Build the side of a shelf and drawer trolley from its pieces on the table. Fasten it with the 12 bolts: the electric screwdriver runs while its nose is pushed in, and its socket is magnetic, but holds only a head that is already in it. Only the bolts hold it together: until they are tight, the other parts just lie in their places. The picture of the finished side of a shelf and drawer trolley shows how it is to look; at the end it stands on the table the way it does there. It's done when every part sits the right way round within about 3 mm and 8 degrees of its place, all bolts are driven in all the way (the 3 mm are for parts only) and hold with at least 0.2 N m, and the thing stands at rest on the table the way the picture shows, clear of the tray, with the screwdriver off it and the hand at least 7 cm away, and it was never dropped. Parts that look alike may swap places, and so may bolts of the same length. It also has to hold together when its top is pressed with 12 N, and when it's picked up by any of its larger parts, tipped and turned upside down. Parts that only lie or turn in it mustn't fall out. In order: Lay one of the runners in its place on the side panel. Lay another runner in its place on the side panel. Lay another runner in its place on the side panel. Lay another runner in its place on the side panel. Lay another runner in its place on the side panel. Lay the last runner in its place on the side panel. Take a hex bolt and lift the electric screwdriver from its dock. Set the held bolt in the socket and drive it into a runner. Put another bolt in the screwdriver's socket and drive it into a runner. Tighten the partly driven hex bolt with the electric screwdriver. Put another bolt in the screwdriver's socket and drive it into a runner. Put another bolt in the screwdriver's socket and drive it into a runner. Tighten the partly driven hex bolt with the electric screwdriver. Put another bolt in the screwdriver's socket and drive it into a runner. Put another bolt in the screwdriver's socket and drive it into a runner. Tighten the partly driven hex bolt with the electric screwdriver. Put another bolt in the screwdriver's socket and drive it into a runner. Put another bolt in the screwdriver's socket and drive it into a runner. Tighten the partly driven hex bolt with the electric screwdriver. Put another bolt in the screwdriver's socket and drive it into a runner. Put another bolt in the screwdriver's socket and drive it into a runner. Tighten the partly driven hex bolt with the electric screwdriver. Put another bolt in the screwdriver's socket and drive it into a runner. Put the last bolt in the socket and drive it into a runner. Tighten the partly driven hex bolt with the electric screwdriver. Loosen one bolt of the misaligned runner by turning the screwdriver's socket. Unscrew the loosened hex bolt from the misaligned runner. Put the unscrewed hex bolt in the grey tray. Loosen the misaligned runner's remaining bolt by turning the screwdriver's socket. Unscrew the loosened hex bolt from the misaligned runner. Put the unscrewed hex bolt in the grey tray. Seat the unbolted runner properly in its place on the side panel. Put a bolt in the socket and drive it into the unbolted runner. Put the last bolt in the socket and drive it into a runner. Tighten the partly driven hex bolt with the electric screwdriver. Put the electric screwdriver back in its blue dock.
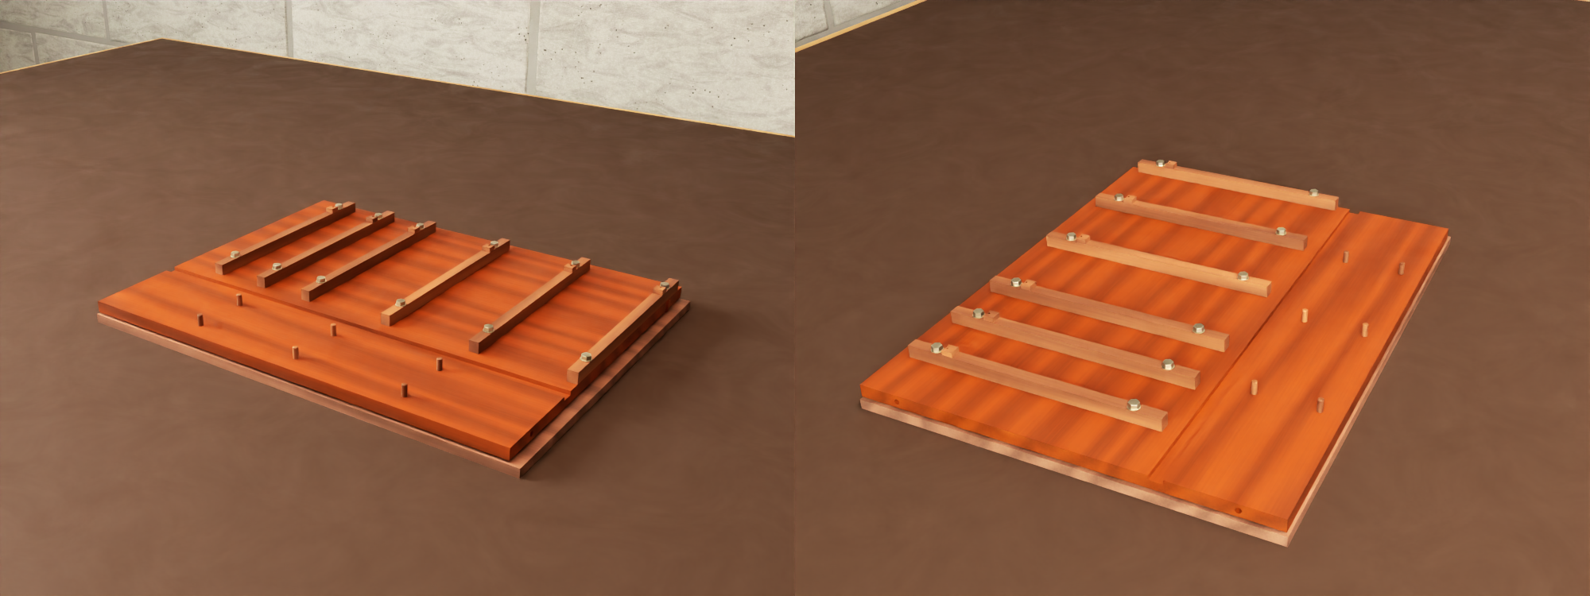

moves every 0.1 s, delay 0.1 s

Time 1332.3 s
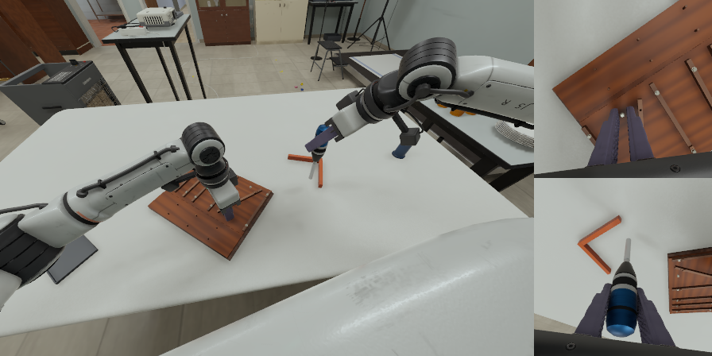C550 R533586348464584541425500434038e624536291 L471620314499600501445499584013e411567267 E480550

L500500500500526500500
L500500499500514500500
L500500499500504500500
hold
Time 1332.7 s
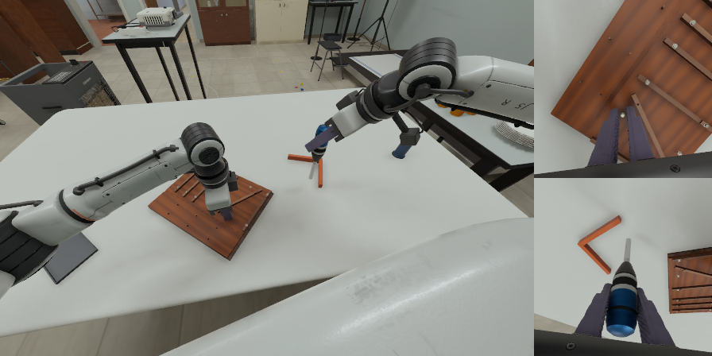C550 R533586348464584541425500434038e623536291 L471620313499600501473498596013e411565267 E480550

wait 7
L500500500500500500496
hold
hold
hold
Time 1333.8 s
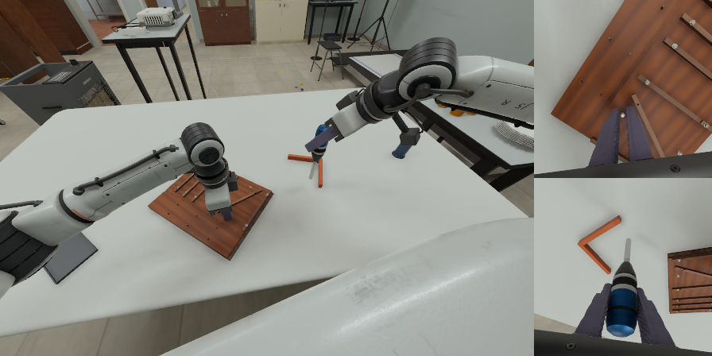C550 R533586348464584541425500434038e623536291 L471620313499600501473499596008e411565267 E480550

L500499500501500500497
hold
L500499500500500500500
hold
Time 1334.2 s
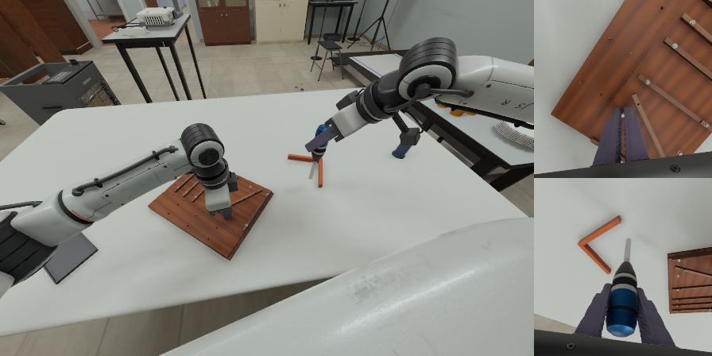C550 R533586348464584541425500434038e624536291 L472620313499600502473498596006e410565267 E480550

L500500500
hold
hold
hold
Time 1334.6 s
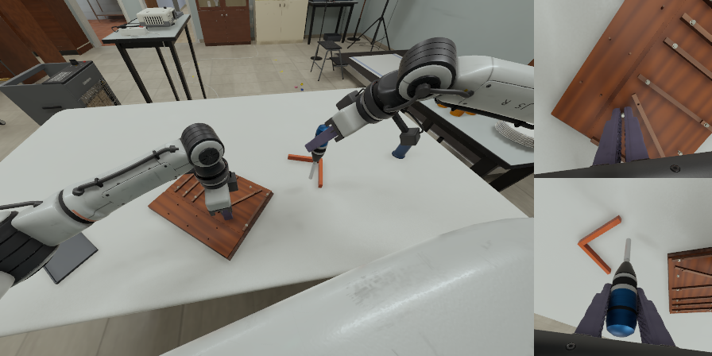C550 R533586348464584541425500434038e623536291 L472620313499600502473498596006e410565267 E480550

hold
hold
hold
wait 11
L500500500500495500500
